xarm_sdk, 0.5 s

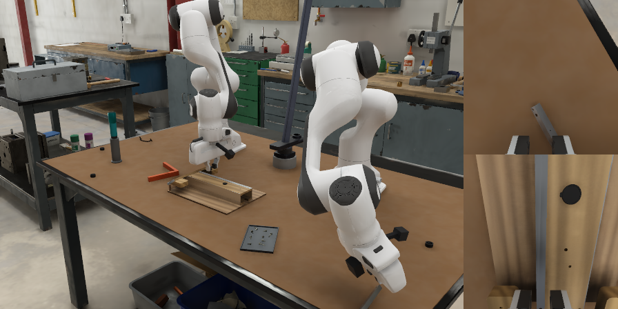R 376 -49 88, -1 2 -100, 100 6 -1, 17. L 554 713 57, -44 9 -89, 39 92 -10, 21. Camera 1456 1134 686, -67 -67 -33, -70 71 -1
right.set_servo_cartesian([375.6, -49.2, 87.6, -179.7, -1.0, 93.4])
right.set_gripper_position(182)
left.set_servo_cartesian([553.6, 713.0, 56.7, -173.7, -26.0, 154.4])
left.set_gripper_position(223)

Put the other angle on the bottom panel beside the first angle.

right.set_servo_cartesian([375.6, -49.3, 87.7, -179.7, -1.0, 93.4])
left.set_servo_cartesian([612.2, 714.6, 55.0, -165.0, -22.2, 110.6])
